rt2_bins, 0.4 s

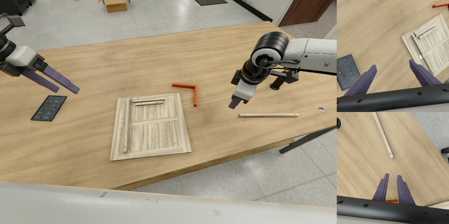R 510 -232 104, 21 -10 -97, -87 44 -23, 25. L 476 410 169, 16 -27 -95, -21 -95 24, 100. Base. Head 4 55. Camera 142 5 537, 57 4 -82, 7 -100 0

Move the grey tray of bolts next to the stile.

0 128 128 128 128 128 128 205 135 197 94 149 145 146 28 128 128 128 128 128
